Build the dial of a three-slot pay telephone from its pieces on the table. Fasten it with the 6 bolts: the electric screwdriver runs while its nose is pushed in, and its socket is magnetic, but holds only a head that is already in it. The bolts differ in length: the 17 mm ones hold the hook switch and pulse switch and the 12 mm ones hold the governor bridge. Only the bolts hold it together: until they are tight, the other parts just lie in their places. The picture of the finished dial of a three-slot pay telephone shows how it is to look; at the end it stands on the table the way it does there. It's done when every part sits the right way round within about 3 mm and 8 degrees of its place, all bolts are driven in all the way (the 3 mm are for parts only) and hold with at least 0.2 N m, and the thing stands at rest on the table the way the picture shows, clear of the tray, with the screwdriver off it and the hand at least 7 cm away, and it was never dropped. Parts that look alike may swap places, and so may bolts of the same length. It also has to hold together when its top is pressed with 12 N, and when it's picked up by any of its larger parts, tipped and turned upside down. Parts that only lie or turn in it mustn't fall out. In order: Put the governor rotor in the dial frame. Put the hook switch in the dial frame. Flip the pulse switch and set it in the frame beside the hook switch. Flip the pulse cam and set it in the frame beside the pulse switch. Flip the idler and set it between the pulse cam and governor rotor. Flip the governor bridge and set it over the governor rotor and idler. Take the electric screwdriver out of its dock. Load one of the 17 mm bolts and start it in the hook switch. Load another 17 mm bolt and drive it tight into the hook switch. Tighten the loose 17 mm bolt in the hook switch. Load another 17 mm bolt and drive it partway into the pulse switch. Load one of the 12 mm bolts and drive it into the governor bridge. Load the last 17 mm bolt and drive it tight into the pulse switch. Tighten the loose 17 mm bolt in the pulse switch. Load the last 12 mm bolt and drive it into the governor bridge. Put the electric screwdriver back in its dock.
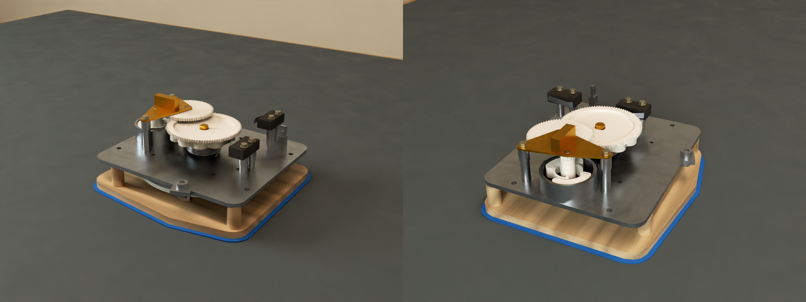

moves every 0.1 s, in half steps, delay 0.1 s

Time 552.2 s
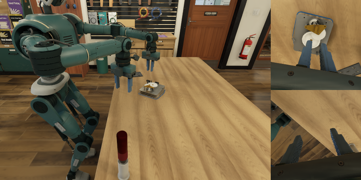C530 R484595412500600500585500447060e434539356 L523604496500600500414500551018e464547542

R506492417500540500500 L500480500
R507492405500544500500 L500482500
R504492399500546500500 L500486498
R504492401498546500500
R505492405498544500500
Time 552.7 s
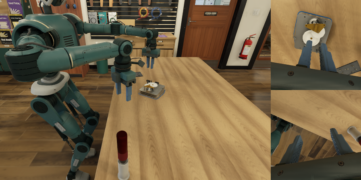C530 R485593391500600501562501422060e422539350 L523600496500600500414500551018e464544543

R505492405500544500500
R502490402500546500500
R500490404500544500500 L500498500
R503492407498542500500
R503492407498542500500
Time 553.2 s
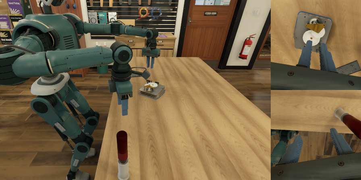C530 R486591366500600501526501404060e414540346 L523599496500600500414500551018e464544543

R503490407498544500500e492492497
R504492417500540500500
R503494432500532500500
R502498452498522500500
R502496470498514498500
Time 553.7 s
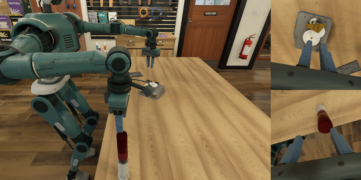C530 R487589344499600501491501400060e412539345 L523599496500600500414500551018e464543543

R503496488 L500500500
R502498496500502500500
hold
hold
hold
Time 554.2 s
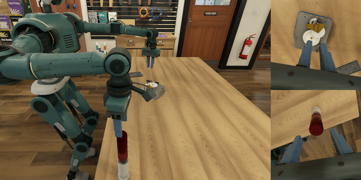C530 R487588340500600501484500401060e412539346 L523599496500600500414500551018e464544543

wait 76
R500504498500496500500
R500510498500488500500
R500520498500480500500
R500532500498474500500
R500540500498476500500
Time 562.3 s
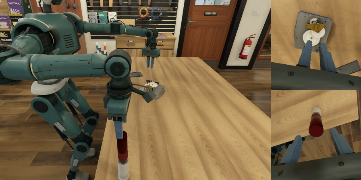C530 R487590340500600500492500400060e412540346 L523599496500600500414500551018e464544543

R500544500500484498500
R500546498500492498500
R498548498
R500548500
R500550500
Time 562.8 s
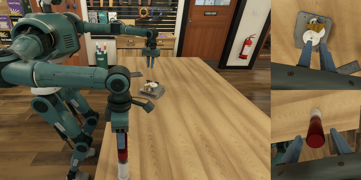C530 R487602340500600499505499400060e412542345 L523599496500600500414500551018e464544543

R500548500
R500544500
R502532500
R502522500
R500512500
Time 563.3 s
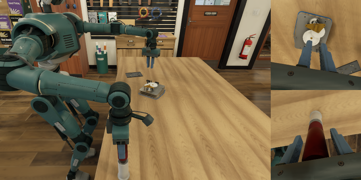C530 R487613340500600500505500400060e413544346 L523599496500600500414500551018e464544543

hold
hold
R500498500500500500460
R500498500500500500460
R500500500500500500460
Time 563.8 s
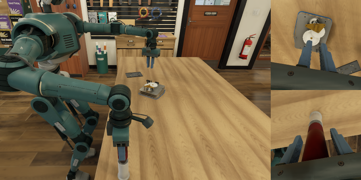C530 R487615340500600499505499400057e414545346 L523599496500600500414500551018e464544543

R500500500500500500460
R500500500500500500461
hold
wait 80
R500498500 L498502500500502500492
R500492500 L494506498500510500500
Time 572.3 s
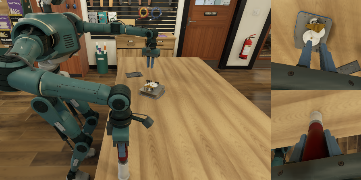C530 R487615340500600500505500400036e414545346 L523599496500600500414500551018e464544543

R500484500 L490514495500520500500
R500470500 L481524491500534500500
R500456502 L473536490500548500500
R500444502 L467544489500560500500
R500438502 L465548485500568500500
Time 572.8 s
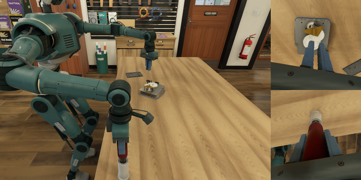C530 R487610340500600499505499400036e413544346 L520604494500600500428500570009e464546545

R498436502 L460552481500572500500e495522512
R500436500 L463554483498568500500
R500438500 L469552486498558502500
R500440500 L477546490500546500500
R500440500 L483538491500530500500
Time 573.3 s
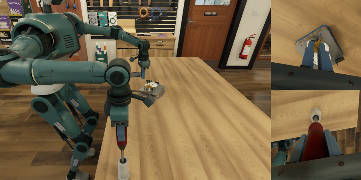C530 R487594340500600500505500400036e412541345 L511617490500600499479501598009e463553548

R500442500 L490528495500516500500
R500450502 L496520498
R500464502 L500510500500502500500
R500476500 L500504500
R500484500
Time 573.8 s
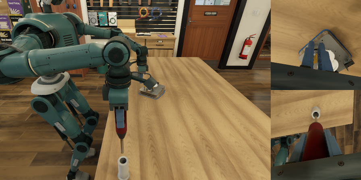C530 R487581340500600500505499400036e413539346 L508624488500600500495500600009e462556547

hold
hold
hold
hold
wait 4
B500502501
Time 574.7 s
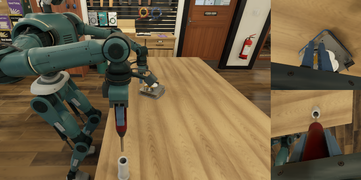C530 R487580340500600500505500400036e413538346 L508624488500600500495500600009e462556547

B501506503
B501512506
B502517509
B502521511
B503525513
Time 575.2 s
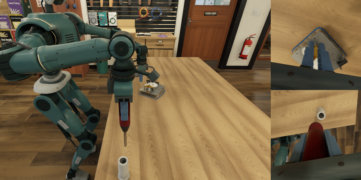C530 R490580348500600500507500400036e415538351 L508624496500600500493500600009e461556553

B503529515
B503532516
B503535518
B503537519
B504538520
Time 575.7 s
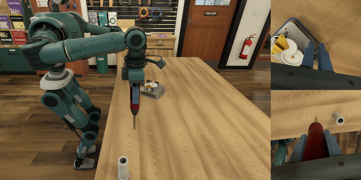C530 R499580371500600500513500401036e423538368 L508624520500600500487500599009e458556572

B504539520
B504539520
B503538520
B503537519
B503535518
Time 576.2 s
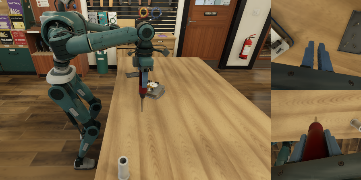C530 R507580400500600500520499402036e432538392 L506624550500600500480500598009e452556598

B504533517
B503530516
B503526513
B502521511
B502517509
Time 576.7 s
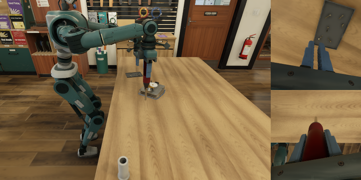C530 R512579423500600499525499403036e438538412 L503624573500600499475500597009e446556619

B501512507
B501508504
hold
hold
hold
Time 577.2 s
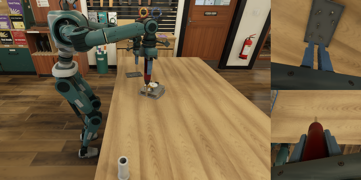C530 R514580430500600500527499404036e440538420 L501624580500600500473500596009e443556627

hold
hold
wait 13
L500502500
L500508500
L500518500
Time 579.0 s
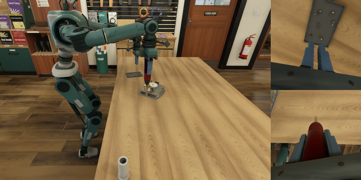C530 R514580430500600500527500404036e440538419 L502625579500600500473500596009e444557626

L498530502
L498540504
L498548504
L498550502
L498546502
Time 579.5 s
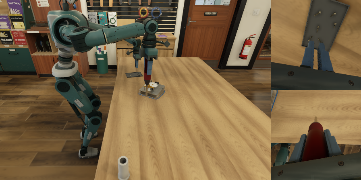C530 R514580430500600500527500404036e440538419 L501634580500600500473500596009e443561625

L500536502
L500522502
L498512500
hold
hold
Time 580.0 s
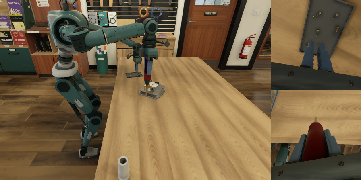C530 R514580430500600500527500404036e440538419 L501641580500600500473500596009e442565623

hold
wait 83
L500502500
L498510500
L494520500
L490532499
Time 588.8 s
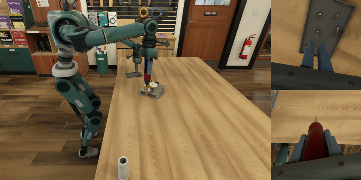C530 R514580430500600500527500404036e440538419 L501642580500600500473500596009e442566623

L490536499500498500500
L492534499
L496526500e500506494
L498520498
L500512500
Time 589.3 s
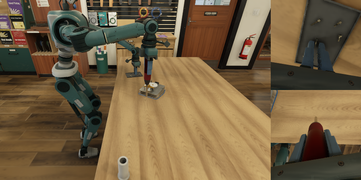C530 R514580430500600500527500404036e440538419 L499650580500600500472500596009e441569622

L500508500
L500504500
hold
L500500500500500500491
hold
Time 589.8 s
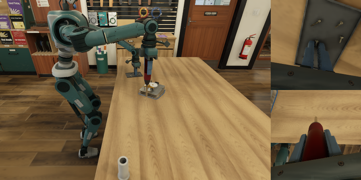C530 R514580430500600500527500404036e440538419 L499652580500600500472500596009e441570621

hold
hold
hold
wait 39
R498498504
R499498512502498500500 L500494500
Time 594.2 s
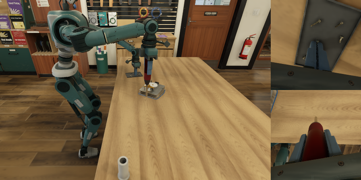C530 R514580430500600500527500404036e440538419 L499652580500600500472500596002e441570621

R496498526506494502500 L500488498
R496498546510490501500 L500478498500498498500
R493500565514486503500 L498470494496494498500
R490502583518482503500 L499464484492486499500
R490504597522480502500 L502462470484476501500
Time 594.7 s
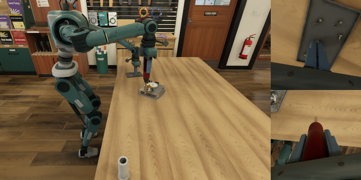C530 R513580439499600506533506406036e441539420 L499648579501600499470501596002e441568623

R488506603522478502500 L503464456478466500500
R488504603524478502500 L503466442472458500500
R488502605524478500500 L503470430466448503500
R490502607524480500500 L504470421460442507500e492514503
R490504607524480500500 L506470417457440509500
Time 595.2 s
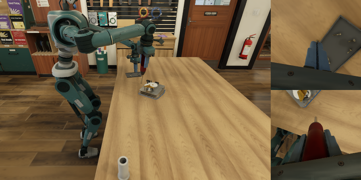C530 R510582465495597526550525417036e444541422 L500639567504598479441519579002e440569625

R490502605526480498500e521504516 L506468417457440511500
R490500599526480496500 L504470419457444517500
R489500593524482496500 L504468421455448520500
R490502579520484496500 L504470421456450524500
R493500563516488497500 L504468421454452528500
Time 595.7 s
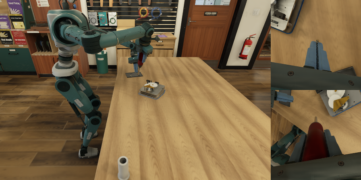C530 R507583491490589544564540434036e450543426 L501631546511584447409530528002e438574623

R495498541510492497500 L502468426456456530500
R498498524506494500500 L503472436460460527500e493530485
Re504496502 L502474444466468523500
R500498502502500500500 L503480456471476520500
L502486470481484514500
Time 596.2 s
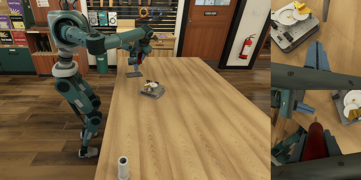C530 R506584502487585551569544443036e453544429 L502623528518564425402509484002e436583618

L501492482489492507500
hold
hold
hold
hold
hold
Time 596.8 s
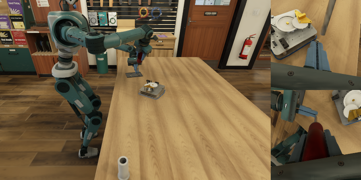C530 R506584501488585551569544442036e453544429 L502621523520557420403501477002e435585616

hold
hold
L500500500500498500500
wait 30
L498496498
L496492494
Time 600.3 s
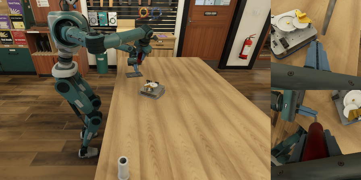C530 R506584501488585551569544442036e453544429 L502621523520557421403500476002e435585617

L493490492
L493488492
L496486494
L500488494
L502490494
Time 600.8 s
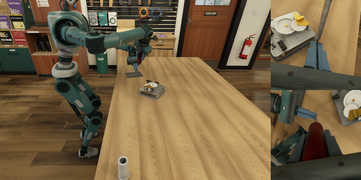C530 R506584501488585551569544442036e453544429 L501619522520557421403501476002e435584617

L502492494
L502488494
L501488492
R498500502 L501486492
L501484490
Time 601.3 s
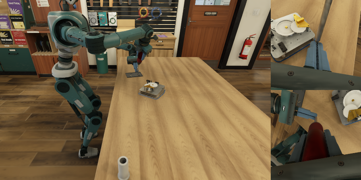C530 R506583501488585551569544442036e453544429 L502617521520558421403500476002e436583616

L501484490
L499486492
hold
L500492496
L500498498
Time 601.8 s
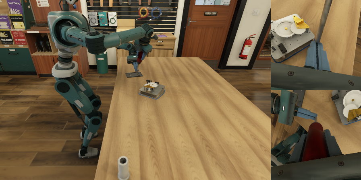C530 R506583501488585551569544442036e453543429 L502616520520559421403500476001e437583616

L498502500
L498502500
hold
hold
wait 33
L500498498500500500514
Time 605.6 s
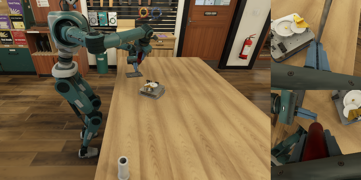C530 R506583501488585551569544442036e453544429 L502617521520558421403500476002e436584616

L500498498500500500508
hold
hold
L498498502
L498494506
L497490512
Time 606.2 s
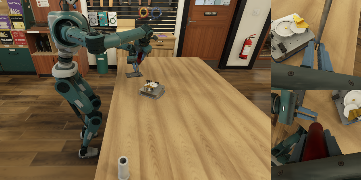C530 R506583501488585551569544443036e453544429 L502617521520558421403500476009e436583616

R502498502 L494484521
R506494506494500498500 L492482529502504496500
R513482515490500497500 L493486535505510490500
R524476526482500495500 L495490539511516481500
R535474537473500494500 L497498540516524473500
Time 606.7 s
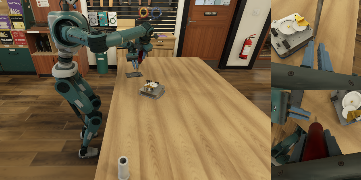C530 R508582503489588546569540440036e455543431 L500613527520559422402506480009e435582622

R542480547467500491500 L499506538523534464500
R546490553463500491500 L501514536527542456500
R548506552463500491500 L503516534528548452500e509476511
R548522550463500491500 L503518536530552453500
R541538543469500490500 L503518536531552455500
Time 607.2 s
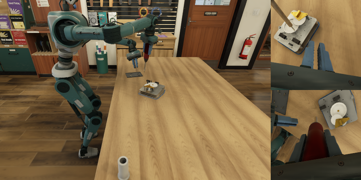C530 R519580516495598517572515432036e469537450 L500616536517569429411541519009e435578626

R533546534475500494500 L501518534529550458500
R522546522484500495500 L503516534527552458500
R511538513 L503516534527556460500
R504528504498500498500 L501518534527558462500
R502518498 L503518536527560462500
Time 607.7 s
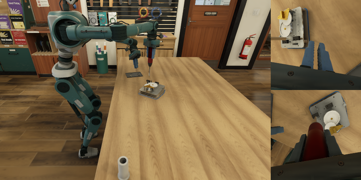C530 R526591523500600500572501430036e475538466 L501620545514580441451557566009e437574628

R500510500 L503518536527562464500
L503520538527564466500
L503518534526564468500e508480501
L503516534524562472500
L503516534524562474500
